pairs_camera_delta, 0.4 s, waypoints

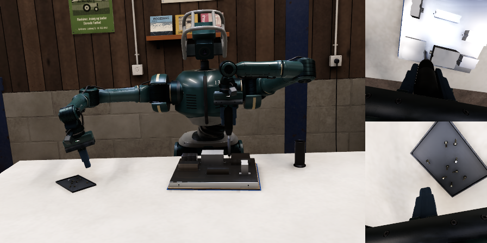R -370 167 1462, 27 93 25, -95 30 -10, 0. L 181 2 1474, 4 98 21, -99 1 14, 33. Base. Camera 1279, -5 -98 -21

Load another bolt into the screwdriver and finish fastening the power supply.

R: position x=-65 y=+25 z=+3 rotation rx=+0.3 ry=+13.9 rz=+15.1 | L: position x=+0 y=-2 z=+0 grip=-18 | base forward=+0 left=+0 turn_left=+0.0
